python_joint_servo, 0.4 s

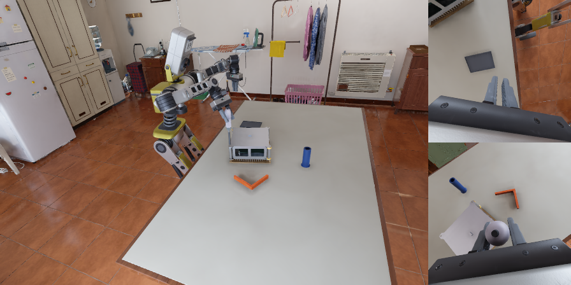R joints 127 55 -110 123 -101 91 -86, 449 -263 291, 50 -29 -82, -50 -86 0, 35. L joints 97 57 -71 116 -75 110 -58, 368 232 273, -1 0 -100, -87 50 1, 11. Torso joints 358. Base. Camera 768 -1410 873, -29 80 -52, 95 29 -9
right.servo_j([2.225, 0.953, -1.915, 2.142, -1.767, 1.595, -1.495])
right.gripper.move(0.035)
left.servo_j([1.689, 0.989, -1.248, 2.020, -1.317, 1.916, -1.006])
left.gripper.move(0.011)
torso.move(0.358)
base.move(0.000, 0.000, 0.000)

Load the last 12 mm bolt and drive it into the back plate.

right.servo_j([2.210, 0.954, -1.921, 2.157, -1.783, 1.587, -1.477])
right.gripper.move(0.015)
